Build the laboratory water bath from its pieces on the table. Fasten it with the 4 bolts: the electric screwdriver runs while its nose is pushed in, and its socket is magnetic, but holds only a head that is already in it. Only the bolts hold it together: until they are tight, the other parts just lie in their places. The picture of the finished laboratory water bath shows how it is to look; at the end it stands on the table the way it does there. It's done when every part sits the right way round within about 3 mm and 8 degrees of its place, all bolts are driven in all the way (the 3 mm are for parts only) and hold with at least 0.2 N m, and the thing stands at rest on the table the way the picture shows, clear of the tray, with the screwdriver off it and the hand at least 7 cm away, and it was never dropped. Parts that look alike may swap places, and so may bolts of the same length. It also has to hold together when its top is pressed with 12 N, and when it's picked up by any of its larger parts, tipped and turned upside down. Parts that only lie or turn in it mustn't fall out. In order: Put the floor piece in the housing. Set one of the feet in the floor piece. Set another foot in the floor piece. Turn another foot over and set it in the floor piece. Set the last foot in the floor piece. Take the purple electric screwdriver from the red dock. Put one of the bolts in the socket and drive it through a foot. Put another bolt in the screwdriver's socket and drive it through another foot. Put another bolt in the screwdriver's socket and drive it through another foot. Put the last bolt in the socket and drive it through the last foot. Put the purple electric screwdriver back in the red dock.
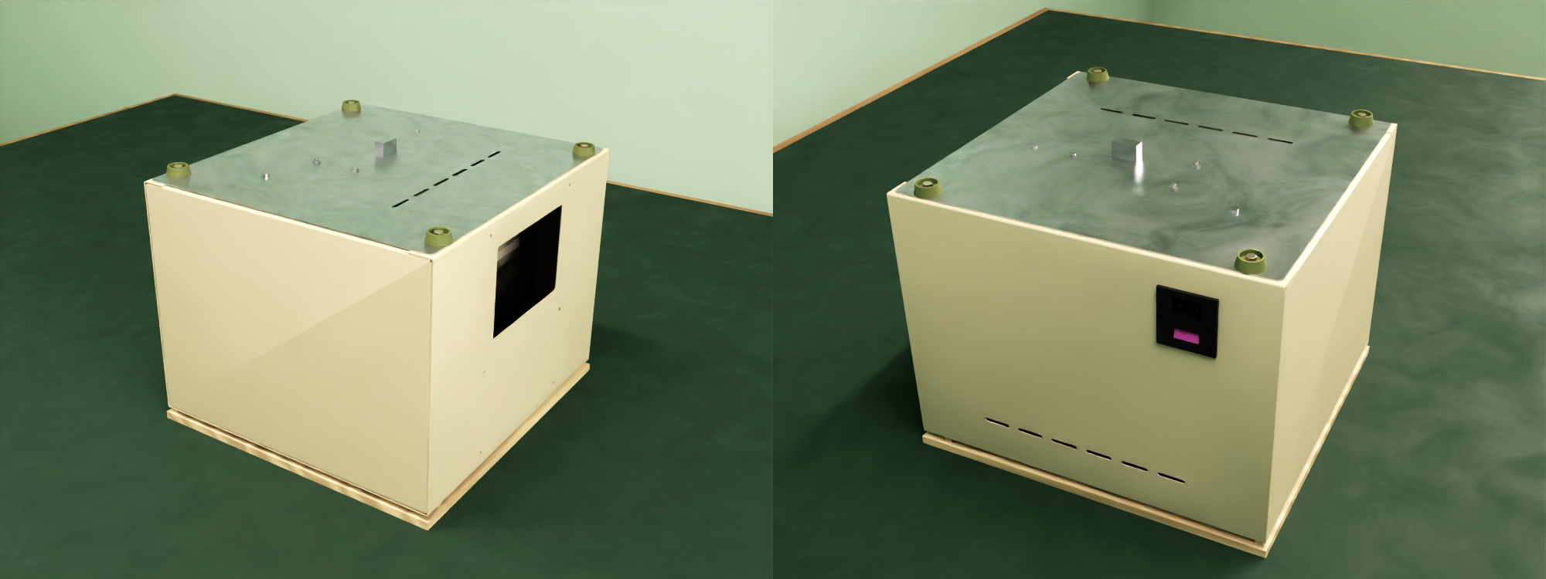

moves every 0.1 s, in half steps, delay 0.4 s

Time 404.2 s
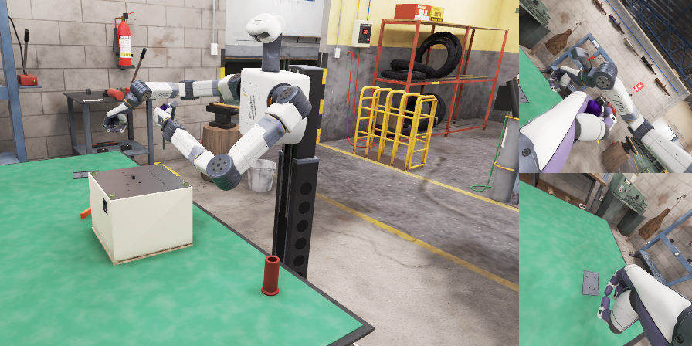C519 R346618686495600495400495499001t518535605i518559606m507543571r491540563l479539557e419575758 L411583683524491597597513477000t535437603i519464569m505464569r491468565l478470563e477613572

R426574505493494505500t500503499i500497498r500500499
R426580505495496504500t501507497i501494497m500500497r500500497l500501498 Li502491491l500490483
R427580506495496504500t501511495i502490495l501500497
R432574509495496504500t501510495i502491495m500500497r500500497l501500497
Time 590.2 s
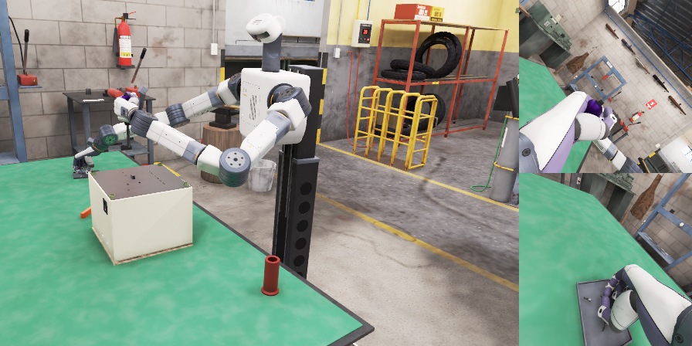C519 R310664687493598483403497523000t518539605i519553607m506544572r491540564l479539558e411598724 L391563618508491599599511493000t535436603i520463569m505464569r491468565l479470562e486600548

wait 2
R502500499
R502496499
R500486500
R498478501
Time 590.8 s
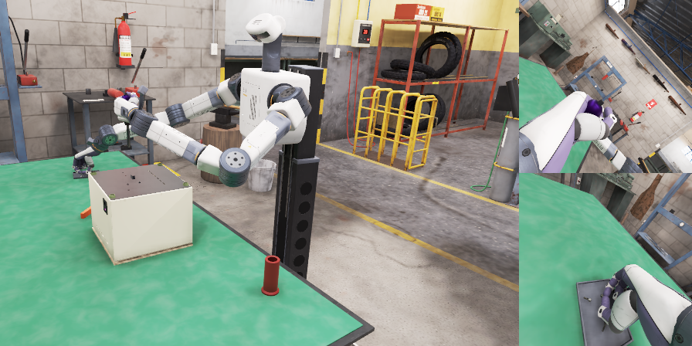C519 R310664687493598483403497523000t518539605i519553607m506544569r490541561l478540555e411598724 L391563618508491599599511493000t535436603i520463569m505464569r491468565l478470562e486600548

R498472501
R498474501
R498480501
hold
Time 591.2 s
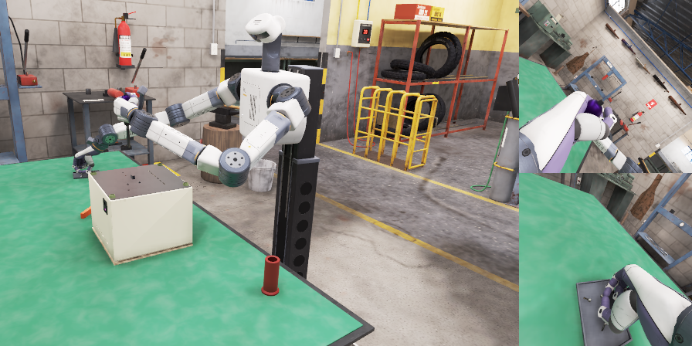C519 R310662687493598483403497523000t518539606i519552607m506544569r490541561l478540555e411597725 L391564618508491599599511493000t535436603i520463569m505464569r491468565l478470562e486600548

hold
hold
hold
hold
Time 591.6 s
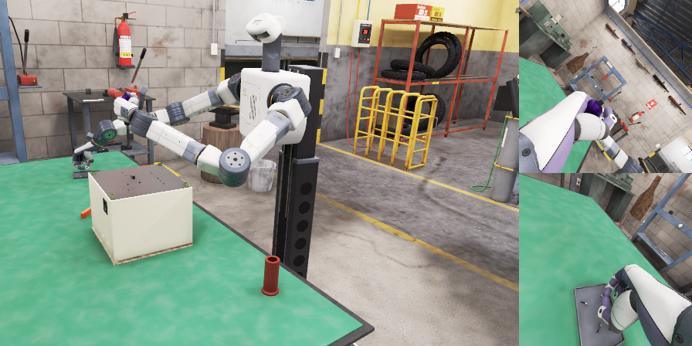C519 R310658687493598483403497523000t518539606i519552607m506544569r490541561l478540555e411596726 L391563618508491599599511493000t535436603i520463569m505464569r491468565l478470562e486600548

Lm501491488
hold
hold
Ll500489484
Lm500490488
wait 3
Lm499490488
hold
hold
Ri500499500
hold
Rt499501499 Lr498489486
Rt499502499i500498499
Rt500502499 Ll499490484
Lm500490489r499489487
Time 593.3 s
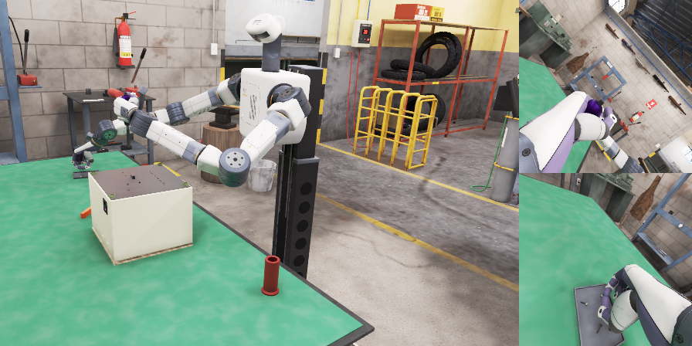C519 R310658687493598483403497523000t518539606i519552608m506544569r490541561l478540555e411596726 L391563618508491599599511493000t535436603i520463569m505464569r491468565l479470562e486600548

hold
Li501492490
hold
hold
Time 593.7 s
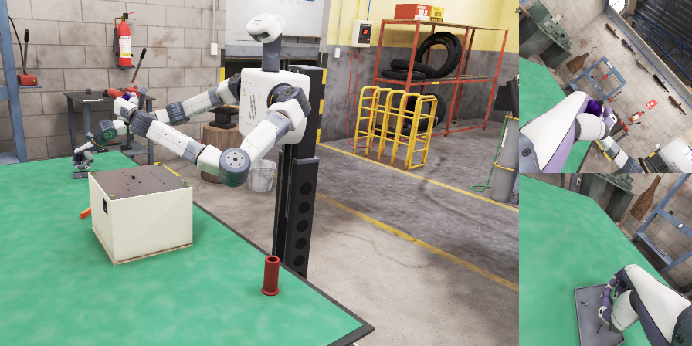C519 R310658687493598483403497523000t517539606i519552608m506544569r490541561l478540555e411596726 L391563618508491599599511493000t535437603i520463569m505464569r490468564l478470562e486600548

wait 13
R502492499498498501500 L500492506
R503474501495496504500 L498478522500506500500r499489488
R503450501488492507500 L498462542500512500500
R508428499480486510500 L495450561500520500500
R518420492474480511500 L495444567498522501500
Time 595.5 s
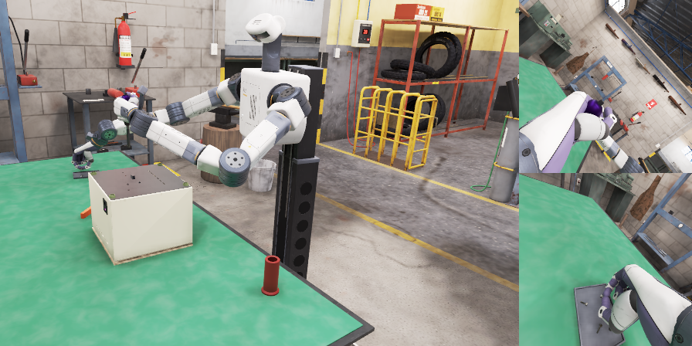C519 R310658687493598482403497523000t517539606i519552608m506544569r490541561l478540555e411596727 L391563618508491599599511493000t535436603i520463569m505464569r491468564l478470562e486600548

R532426483470476510500 L496452558498518501500
R540438471468476511500 L498466538498512501500e470472517
R545454462467476509500 L498484516
R549468456466476507500
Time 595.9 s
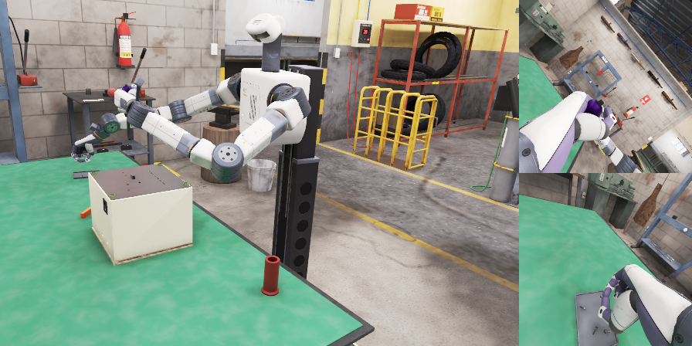C519 R311645686489595471401493515000t517539606i519552608m506544569r490541561l478540555e414594737 L390555628519491598598511482000t535436603i520463569m505464569r491468565l478470562e477595553

R556482453466476506500 L500500500
R561490449465476504500e524506531
R560492447464476502500 Ll500489483
R557490448465476499500
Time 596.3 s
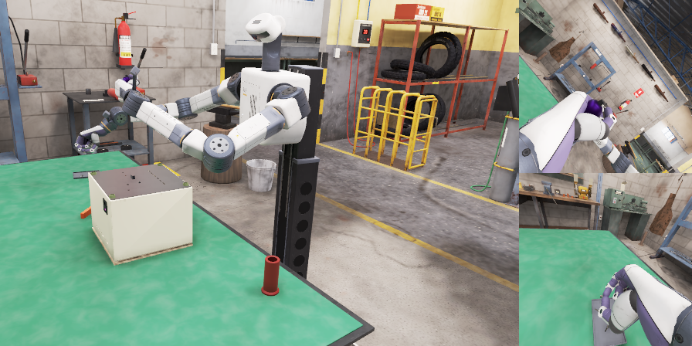C519 R320635678490585449401488500000t517539606i519552608m506544569r490541561l478540555e419594747 L390550633524491597597511477000t535436603i520463569m505464569r491468565l478470562e473591555

R558492446466476497500
R559492443465476495500
R562494442465476493500
R561494444466476492500
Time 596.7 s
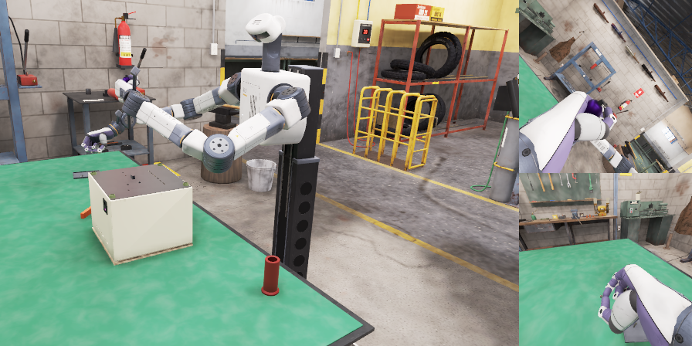C519 R332632667498571429402485487000t517539606i519552608m506544569r490541561l478540555e424596752 L390550633524491597597511477000t535436603i520463569m505464569r491468565l479470562e473592555

R562494442468476490500
R561494442468476490500 Lm500491488
R561494444469476487500
R560496447470478484500
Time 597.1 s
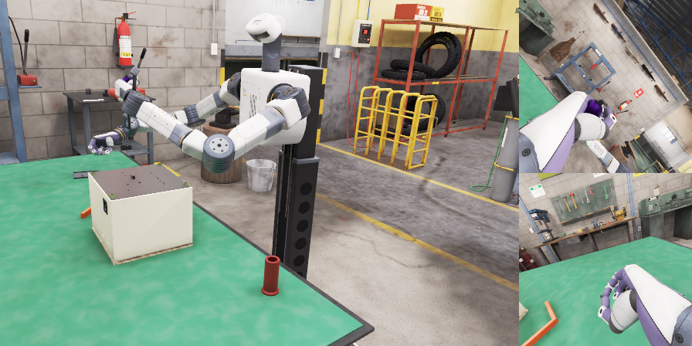C519 R343630656511555417404484477000t517539606i519552608m506544569r490541561l478540555e427603751 L390550633524491597597511477000t535436603i520463569m505464569r491468565l479470562e473592555

R558494446471476482500 Ll499489484
R554494443471476482500
R555494440472476479500i500499500e506528452
R559496439474476478500
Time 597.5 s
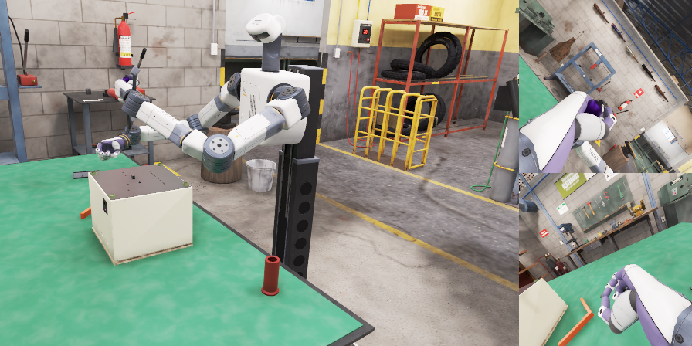C519 R356628645529534411408485464000t517539606i519552608m506544569r490541561l478540555e432614743 L390550633524491597597511477000t535436603i520463569m505464569r491468564l479470562e473592555

R559496443477476477500 Lr500489487
R559494443477476475500
R558492441478476472500
R556492442480478473500
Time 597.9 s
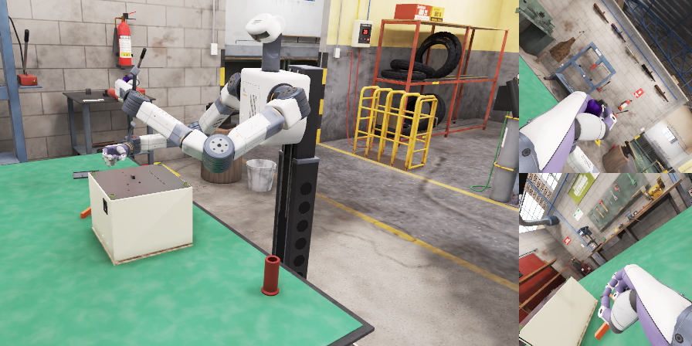C519 R369626632548509413413490451000t517539606i519552608m506544569r490541561l478540555e435622732 L390550633524491597597511477000t535436603i520463569m505464569r491468565l478470562e473592555

R547494452487482479500
R534496467491488484500 Lr499489487
R517498484 Lm500490489
R505500496499498498500
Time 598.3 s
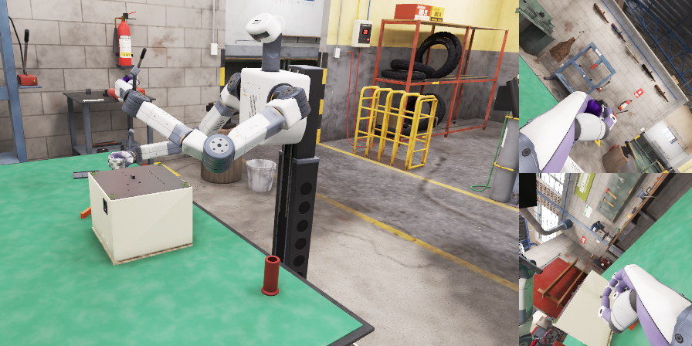C519 R381624621561486422421496439000t517539606i519552608m506544569r490541561l478540555e437627722 L390550633524491597597511477000t535436603i520463569m506464569r491468564l478470562e473592555

Ri501498499
hold
Ri500498499 Lr498489487
hold
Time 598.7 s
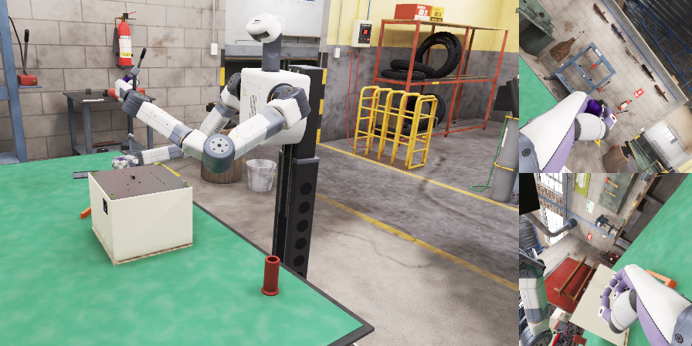C519 R386623616564479426425499434000t517539606i519552608m506544569r490541561l478540555e438628718 L390550633524491597597511477000t535436603i520463569m506464569r491468564l478470562e473592555

Rt501502499
hold
hold
hold
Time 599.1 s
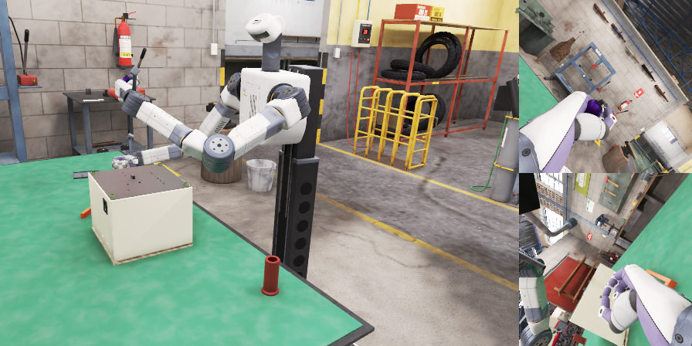C519 R386623616564479426425499434000t517539606i519552608m506544569r490541561l478540555e437628718 L390550633524491597597511477000t535436603i520463569m506464569r491468564l478470562e473592555

hold
hold
hold
hold
hold
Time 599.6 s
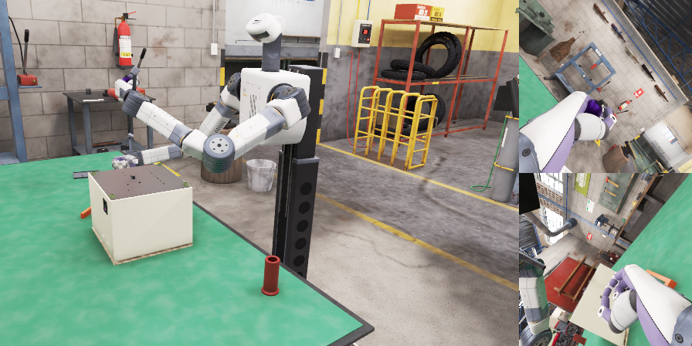C519 R386623616564479426425499434000t518539606i519552608m506544569r490541561l478540555e437628718 L390550633524491597597511477000t536437603i520463569m506464569r491468565l478470562e473592555

Lr499489488
Li502492490
hold
hold
hold
hold
hold
Li501492490
hold
Ll499489485
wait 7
Lr499489487
hold
hold
Rt500502500
hold
hold
Rt500502499i500497498
hold
hold
hold
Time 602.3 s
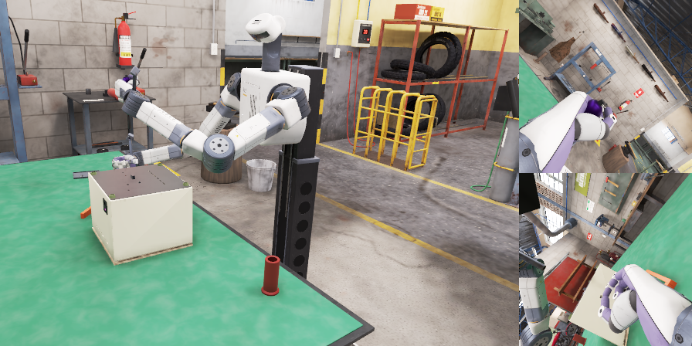C519 R386623616564479426425499434000t518539606i519552608m506544569r490541561l478540555e437628718 L390550633524491597597511477000t536437603i520463569m506464569r491468565l478470562e473592555

Lm499491488
hold
Li501492490
Ll500489484
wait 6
Lm500490488l499490484
hold
hold
hold
Ri500498499
hold
Lm500490489
hold
hold
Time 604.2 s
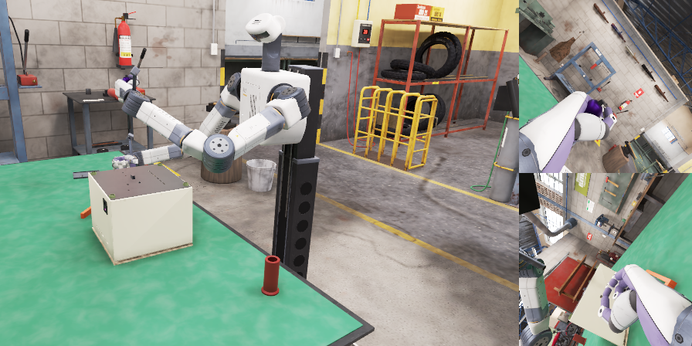C519 R386623616564479426425499434000t518539606i519552608m506544568r490541561l478540555e437628718 L390550633524491597597511477000t536437603i520463569m505464569r491468565l478470562e473592555

hold
hold
Rt500503498
hold
hold
Rt500502499
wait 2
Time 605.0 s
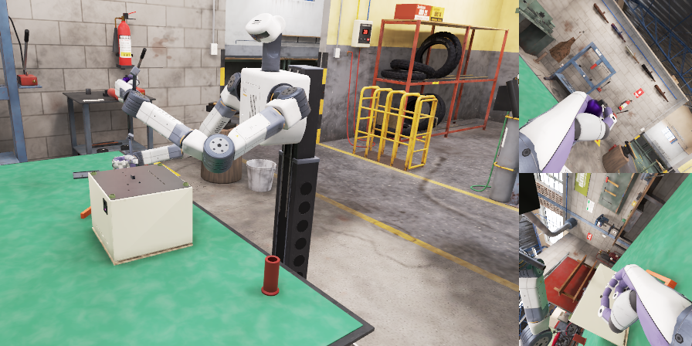C519 R386623616564479426425499434000t518540606i519552608m506544568r490541561l478540555e437628718 L390550633524491597597511477000t536437603i520463569m505464569r491468565l478470562e473592555

hold
hold
hold
hold
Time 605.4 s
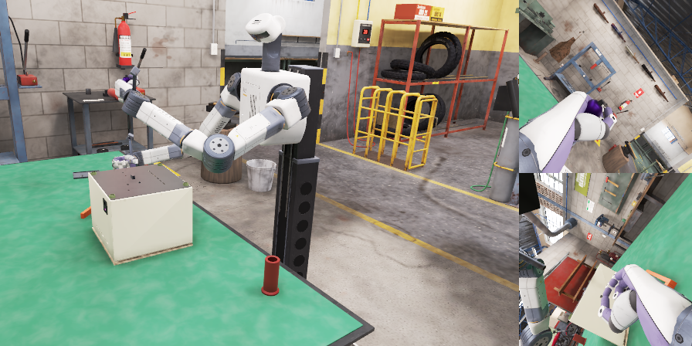C519 R386623616564479426425499434000t518540606i519552608m506544568r490541561l478540555e437628718 L390550633524491597597511477000t536437603i520463569m505464569r491468565l478470562e473592555

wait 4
Rt500503498 Ll500489484
hold
hold
hold
R500488500497494497500 L502510499500504500500
R499472503493484494500 L502530499500508500500
R499456498492476490500e463478485 L501548497498512501500
R500446496492472490500 L502554495498514501500
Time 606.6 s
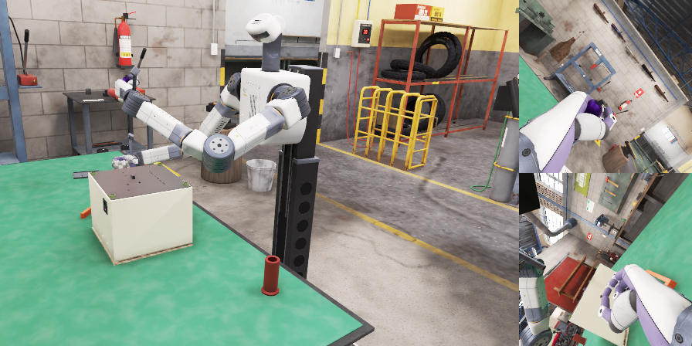C519 R386623616564479426425499434000t518540606i519552608m506544568r490541561l478540555e437628718 L390550633524491597597511477000t536437603i520463569m505464569r491468565l479470562e473592555

R500448496492476492500 L502548495498512501500
R501458497494484496500 L504538498m500491488
R502476499 L503522501
R502490499499498498500
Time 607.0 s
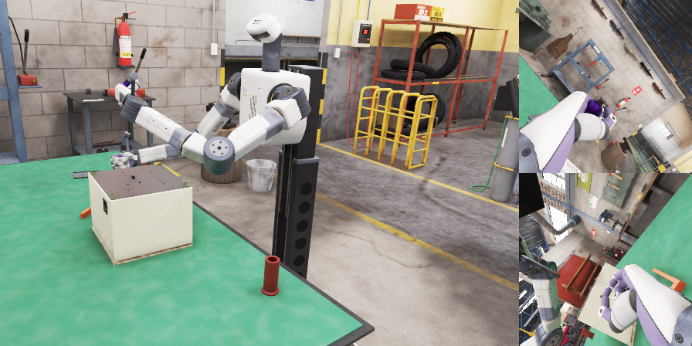C519 R386617616571473435433500426000t517540606i519552608m506544568r490541561l478540555e432625716 L391557633530491595595511471000t536437603i520463569m505464569r491468565l479470562e473596558

Li501491491
Ll499490484
hold
hold
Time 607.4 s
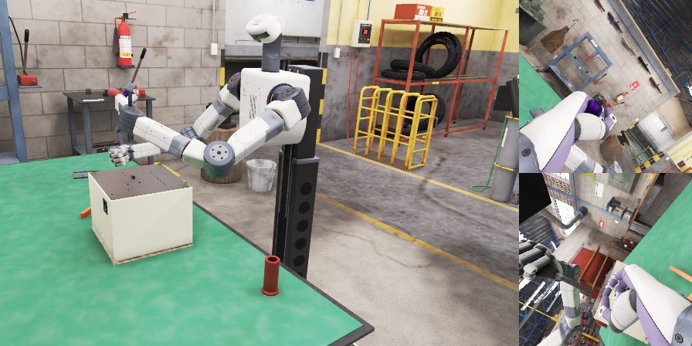C519 R387609616576469443440499420000t517540606i519552608m506544568r490541561l478540555e429623714 L391564632534491594594511467000t536437603i520463569m505464569r491468564l479470562e473598560

Li501492490
hold
hold
hold
hold
hold
hold
hold
Lm500490489
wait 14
Ll500489484
hold
hold
hold
hold
Li502492489
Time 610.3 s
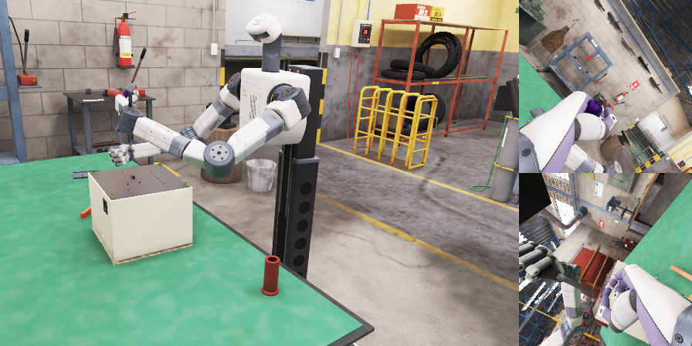C519 R387609616576469443440499420000t517540606i519552608m506544568r490541561l478540555e429623714 L391564633534491594594511467000t536436603i520463569m506464569r491468565l479470562e473598560

hold
hold
hold
hold
hold
Ll499490484
Li501492490
hold
hold
hold
Lm500491488
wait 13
Li501492490
hold
Lm499490489
R501496502
R501492502500502500500
R502490504500504500500
R502488504
R503490501 Ll500489484
R500492500 Lm500490489
R500496500
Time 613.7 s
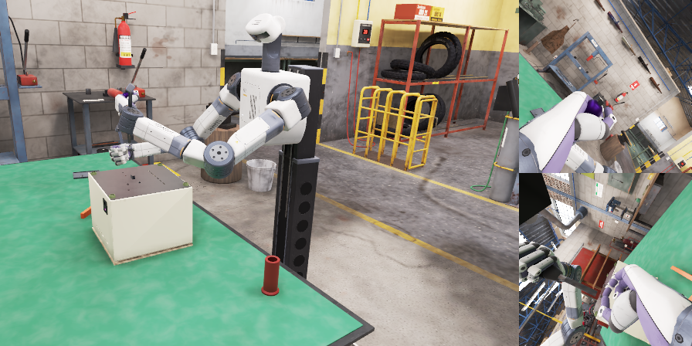C519 R387608617575469442439499421000t517540606i519552608m506544569r490541561l478540555e430623715 L391564633534491594594511467000t536436603i520463569m505464569r491468565l478470562e473598560

hold
hold
hold
hold
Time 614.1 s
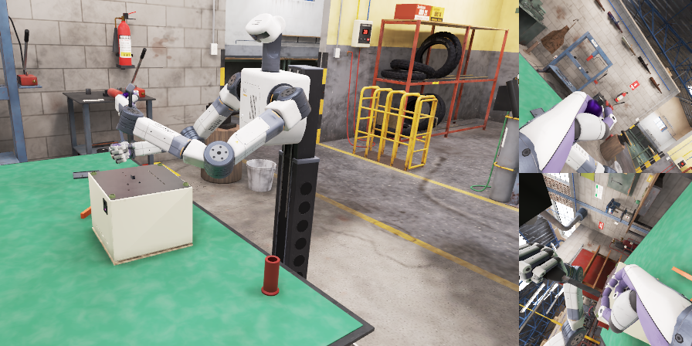C519 R387607617575469442439499421000t517540606i519552608m506544569r490541561l478540555e430623715 L391564633534491594594511467000t536436603i520463569m505464569r491468565l479470562e473598560

hold
hold
hold
hold
Ll499490484
hold
Lm500490488
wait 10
R499500498
hold
R499498498 Lm501490488
hold
hold
hold
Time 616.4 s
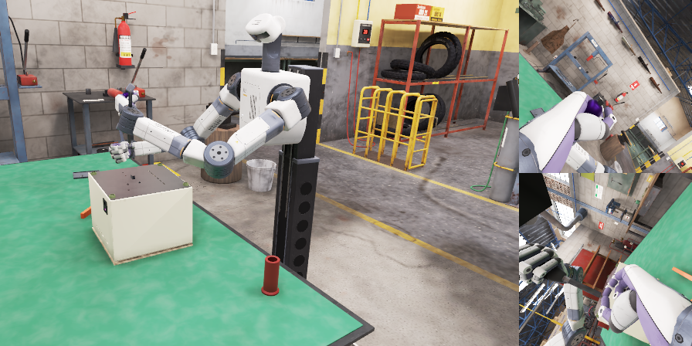C519 R387607617575469442439499421000t517540606i519552608m506544569r490541561l478540555e429623715 L391564633534491594594511467000t536436603i520463569m505464569r491468564l478470562e473598560

hold
Lm500490488
hold
Ll500489484
Lm499490488
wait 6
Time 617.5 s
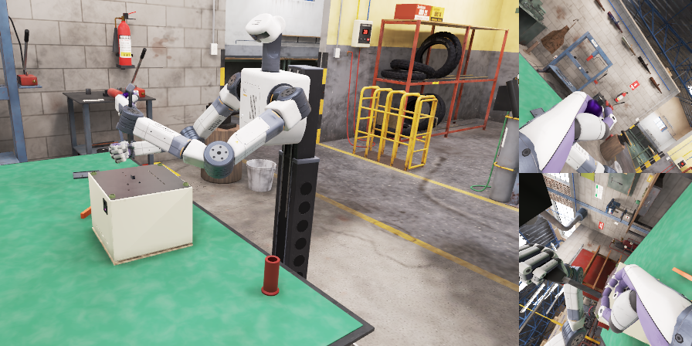C519 R387606616575469442439499421000t517540606i519552608m506544569r490541561l478540555e429623715 L391564633534491594594511467000t536436603i520463569m505464569r491468565l478470562e473598560

hold
hold
hold
Lm500490489
hold
Ll499490484
hold
hold
hold
hold
hold
Lr498489487
hold
hold
hold
Lr499489487
Rt501503498
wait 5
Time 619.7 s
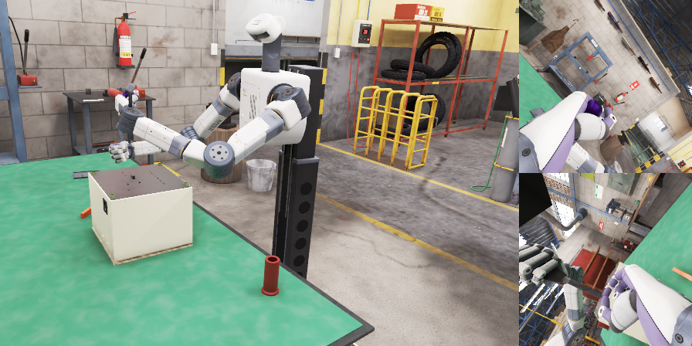C519 R387606616575469442439499421000t518540606i519552608m506544569r490541561l478540555e429623715 L391564633534491594594511467000t536436603i520463569m505464569r491468564l478470562e473598560

hold
hold
Lr499489487
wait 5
R502498499
R503496501
Rt500503498 Lm500491488
hold
hold
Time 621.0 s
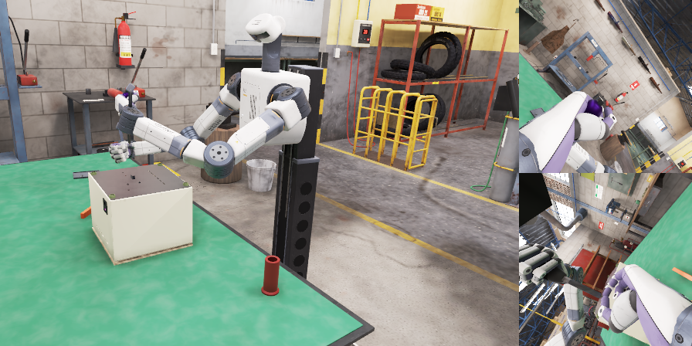C519 R387606616575469442439499421000t518540606i519552608m506544569r490541561l478540555e429623715 L391564633534491594594511467000t536436603i520463569m505464569r491468564l478470562e473598560

hold
L500500500501502502500l500489483
hold
hold
hold
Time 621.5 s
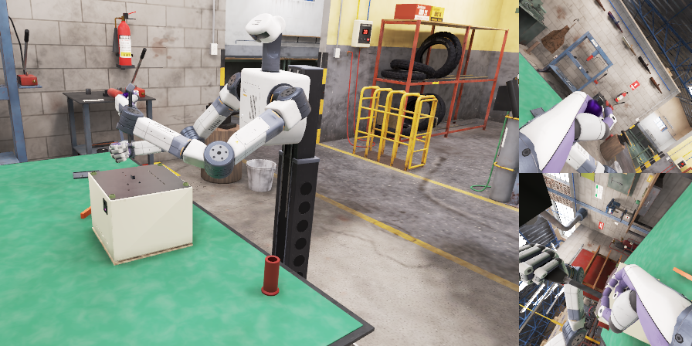C519 R387606617575469442439499421000t518540606i519552608m506544569r490541561l478540555e429623716 L391564633534491594594511467000t536436603i520463569m505464569r491468564l478470562e473598560

hold
hold
R502500499 Lm500490489
R502502499 Ll499489484
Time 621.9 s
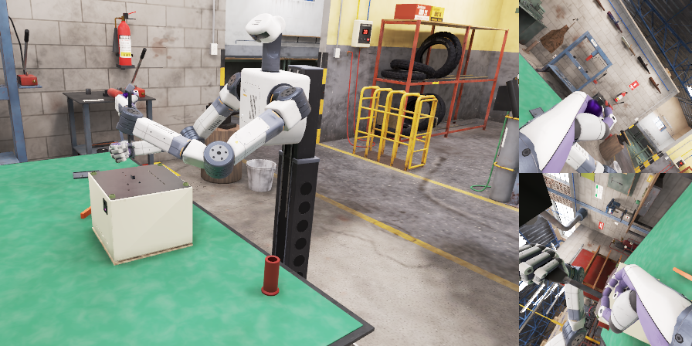C519 R387606617575469442439499421000t517540606i519552608m506544569r490541561l478540555e429623716 L391564633534491594594511467000t536436603i520463569m506464569r491468564l479470562e473598560

R499504498
R499506498
R500510500
R500512500
R498512501
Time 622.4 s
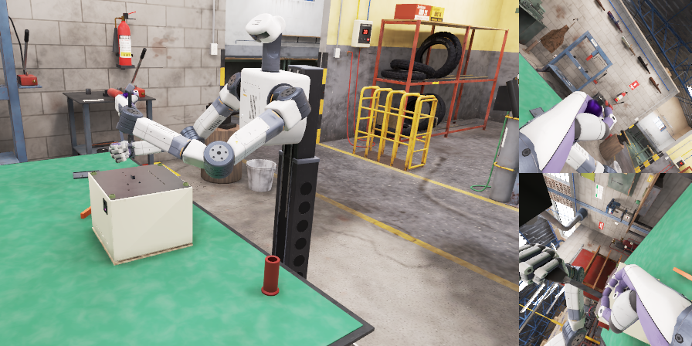C519 R387606617575469442439499421000t517539606i519552608m506544569r490541561l478540555e429623715 L391564633534491594594511467000t536436603i520463569m506464569r491468564l479470562e473598560

R500508500i500498500 L501498502498500501500
R500502500t500501500i500498499
R500500500t500501500
R500500500
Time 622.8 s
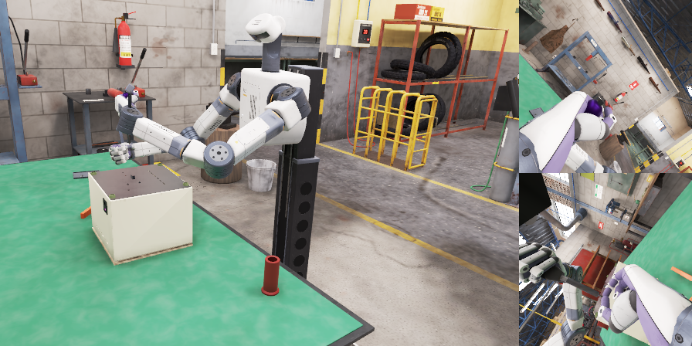C519 R387608616575469442439499421000t518540606i519552608m506544568r490541561l478540555e430623715 L391564633534491593594512467000t536436603i520463569m506464569r491468564l478470562e473598560

hold
hold
hold
R502502499t500499500i500502499m500500502r500500502l501500501
R501506502t500495501i499506500m500500505l500500502
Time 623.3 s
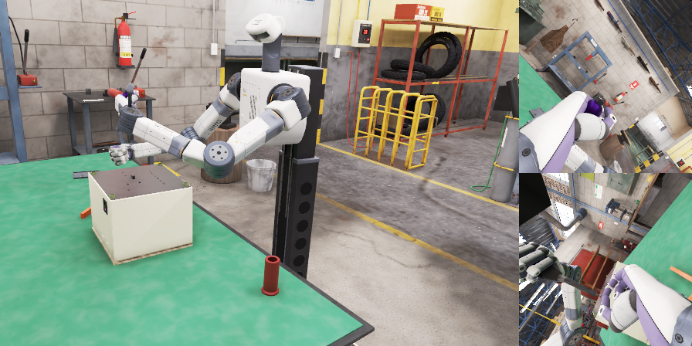C519 R386609616575469442439499421000t518541606i519551608m506544568r490541561l478540555e430623714 L391564633534491594594511467000t536436603i520463569m506464569r491468564l478470562e473598560

R498510505t500494501i499508500m500500505
R489514511r500500502l500500502
R479514517m500500502r500500502
R471512525t500501500i500499500m500500501r500500502
R465512530t500501500r500500502l500499501
